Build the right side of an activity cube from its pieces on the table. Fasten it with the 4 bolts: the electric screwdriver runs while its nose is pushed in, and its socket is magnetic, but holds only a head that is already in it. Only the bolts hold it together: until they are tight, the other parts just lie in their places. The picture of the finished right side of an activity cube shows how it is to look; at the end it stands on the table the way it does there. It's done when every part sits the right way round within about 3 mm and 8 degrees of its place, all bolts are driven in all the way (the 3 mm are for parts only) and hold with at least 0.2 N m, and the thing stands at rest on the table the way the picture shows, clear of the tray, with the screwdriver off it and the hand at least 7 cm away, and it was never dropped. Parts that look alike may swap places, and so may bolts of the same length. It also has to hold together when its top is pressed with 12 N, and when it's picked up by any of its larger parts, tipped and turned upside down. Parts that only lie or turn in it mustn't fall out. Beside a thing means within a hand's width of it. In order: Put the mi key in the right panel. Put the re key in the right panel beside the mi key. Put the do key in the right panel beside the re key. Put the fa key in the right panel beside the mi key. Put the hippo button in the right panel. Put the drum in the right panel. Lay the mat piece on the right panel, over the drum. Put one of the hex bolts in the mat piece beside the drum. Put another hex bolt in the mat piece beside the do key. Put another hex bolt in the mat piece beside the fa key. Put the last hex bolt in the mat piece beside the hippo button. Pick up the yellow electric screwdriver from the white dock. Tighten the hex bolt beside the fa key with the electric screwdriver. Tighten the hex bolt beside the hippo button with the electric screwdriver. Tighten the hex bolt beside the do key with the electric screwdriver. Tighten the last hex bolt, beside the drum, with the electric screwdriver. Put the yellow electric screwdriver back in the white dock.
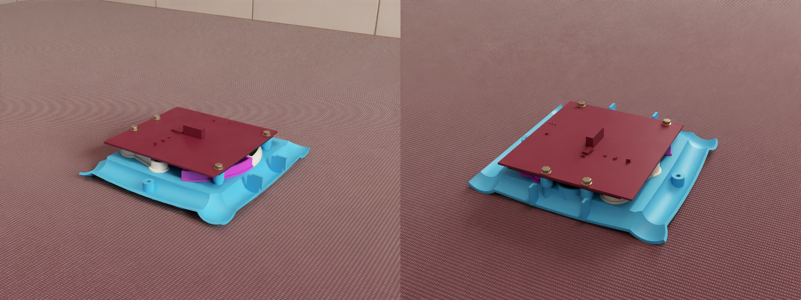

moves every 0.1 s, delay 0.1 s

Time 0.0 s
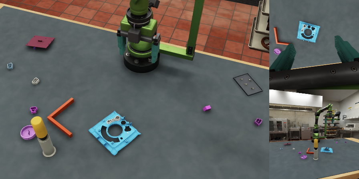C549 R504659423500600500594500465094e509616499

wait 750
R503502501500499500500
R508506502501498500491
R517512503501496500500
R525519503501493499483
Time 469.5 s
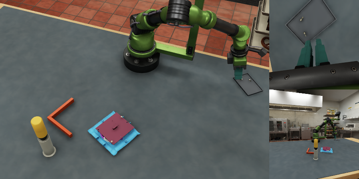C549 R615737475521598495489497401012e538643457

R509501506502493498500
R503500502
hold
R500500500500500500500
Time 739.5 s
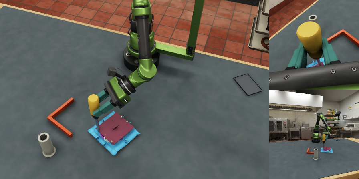C549 R465708407419546464459500591037e504622478

hold
hold
hold
hold
R499506500
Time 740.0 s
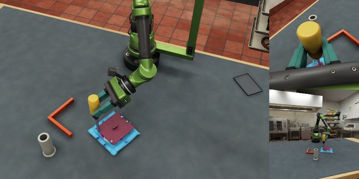C549 R465708407419546464459500591037e504622478

hold
hold
hold
hold
hold
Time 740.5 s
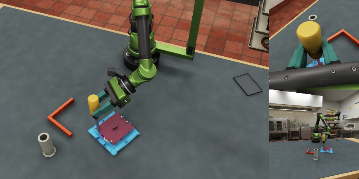C549 R464708407419547464459500591037e504622478

hold
hold
hold
hold
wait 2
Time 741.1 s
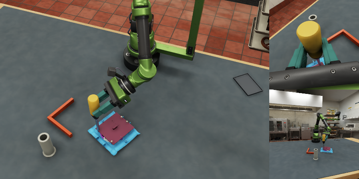C549 R464708407419546464459500591037e504622478

hold
hold
hold
hold
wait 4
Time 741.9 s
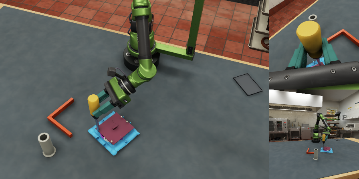C549 R464708407419546464459500591037e504622478

hold
R500505500
hold
hold
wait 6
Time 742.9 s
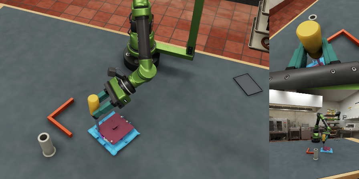C549 R464708407419546464459500591037e504622477

hold
hold
hold
hold
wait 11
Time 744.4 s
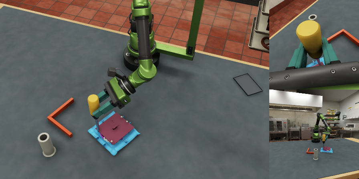C549 R464708407419546464459500591037e504622477

hold
R500503500
R501501500
R504500501500500502500
R507499502499500505500
R512500505497500509500
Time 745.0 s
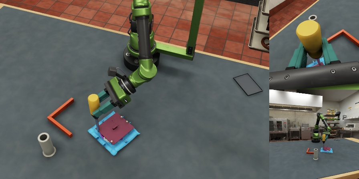C549 R465708407418545464459499591037e505622477

R516502506496500513500
R518503507496500515500
R518504507496500515500
R517506507496500515500
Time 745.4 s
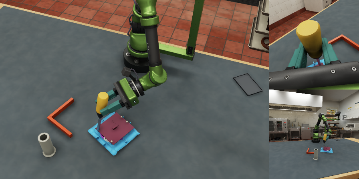C549 R471708409412526461459497591037e510626470

R517506506497500514500
R513503505498501511500
R509499503499501508500
R505496502499501504500
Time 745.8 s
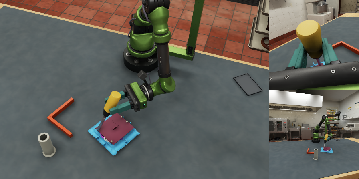C549 R478709411409504460460495591037e519634460

R503494501
R503494501500500498500
R504494502502499495500
R506493503503499491500
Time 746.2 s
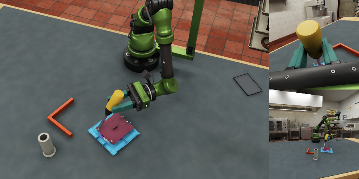C549 R480707412408502460460494592037e521634460

R509493504504500486500
R513492506505500482500
R516491508506500480500
R515492508506500481500
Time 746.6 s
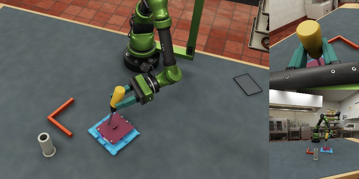C549 R484705414411522461459497591037e516625472

R512494507505500484500
R508497505503500490500
R506499503502500494500
hold
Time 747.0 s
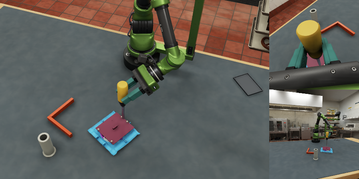C549 R489702417419545463459500591037e512619485

hold
hold
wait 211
R501500500
R502501499
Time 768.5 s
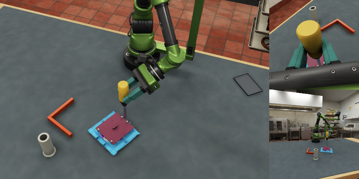C549 R490703417420547464458500591037e512619486

R503501498
R504501497499500501500
R505502497
R504504497499500501500
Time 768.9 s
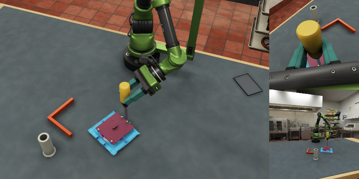C549 R491703416420547463459500591037e513619485

R502504498
R500503500
R500502500
hold
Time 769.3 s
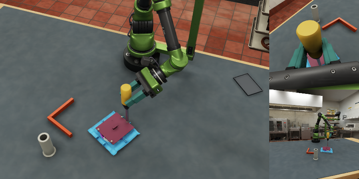C549 R492705416419546463459501591037e513620482

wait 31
R500500500
hold
hold
R500500501
hold
hold
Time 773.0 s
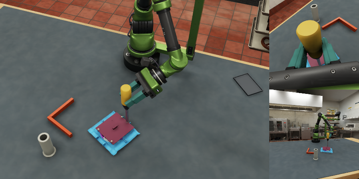C549 R492706416419546463459500591037e513620482

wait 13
R499499499
hold
R499499499
hold
R500499500
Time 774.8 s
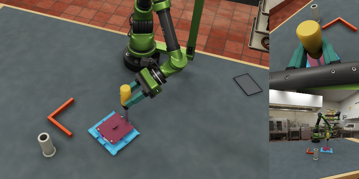C549 R491706415419546463459500591037e513620482

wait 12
R500501500
R500503501
hold
R501502501
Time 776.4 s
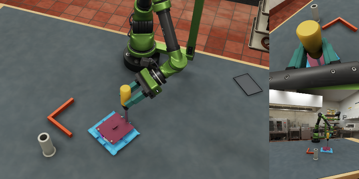C549 R491706415419546463458501591037e513621481

hold
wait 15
R501502501
hold
hold
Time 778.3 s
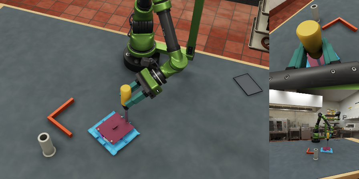C549 R491706416419545463459501591037e513621481

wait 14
R501502500
hold
hold
R501501501
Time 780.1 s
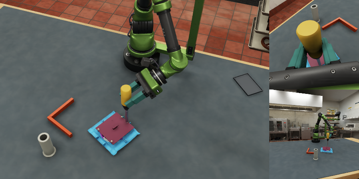C549 R492706415419545463459500591037e513621481

hold
hold
R501501500
hold
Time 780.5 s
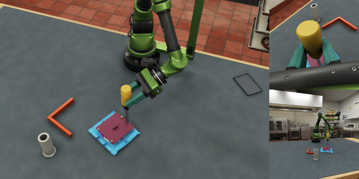C549 R492706416419546463459500591037e513621481

hold
hold
hold
hold
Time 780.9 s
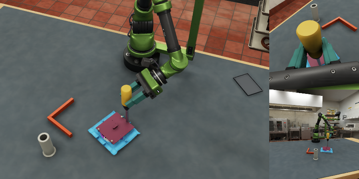C549 R492706416419546463459500591037e513621481

hold
hold
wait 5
R500500499
hold
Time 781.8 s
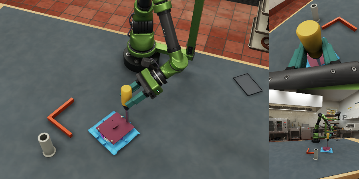C549 R492706416419546463459500591037e513621481

hold
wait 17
R500500499
R500500498
hold
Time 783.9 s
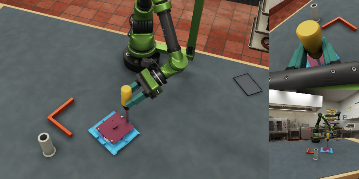C549 R492707415419546463459500591037e513621480

hold
hold
hold
hold
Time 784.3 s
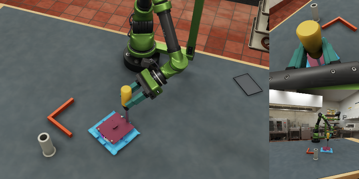C549 R492706415419546464459499591037e513621480

hold
hold
hold
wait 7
R500500499
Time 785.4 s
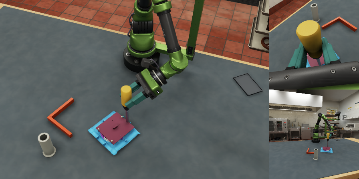C549 R492706415419546464459499591037e513621480

R499500498
hold
R499500498
hold
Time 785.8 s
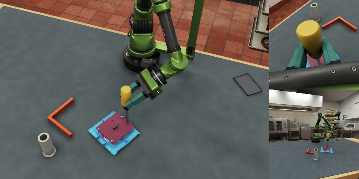C549 R492707415419547464459499591037e513621480

hold
hold
hold
hold
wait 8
